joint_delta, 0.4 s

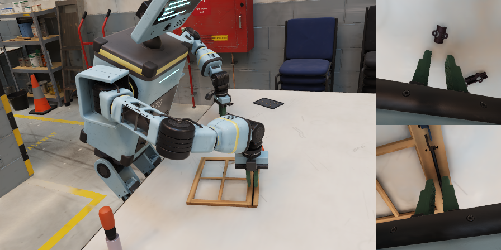R joints 106 27 -103 93 -99 74 -34, 501 -118 38, 0 0 -100, 98 20 0, 13. L joints 94 108 -113 138 -120 58 -98, 199 442 26, 0 0 -100, -69 73 0, 24. Torso joints 421. Base. Camera 775 -1096 755, -41 81 -42, 91 41 -11

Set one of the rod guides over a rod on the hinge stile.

R539634507658504531515500 L491499516495510499494500 B500500500
